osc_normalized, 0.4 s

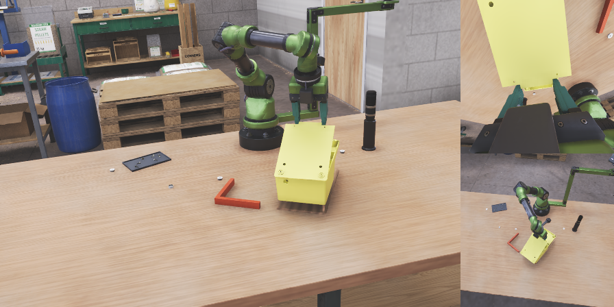R 417 28 214, -24 15 -96, -52 -85 0, 62. Camera 1510 -410 604, -91 17 -38, 21 97 -7

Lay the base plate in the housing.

[-0.157, 0.105, -0.255, -0.194, -0.304, 0.000, -0.10]
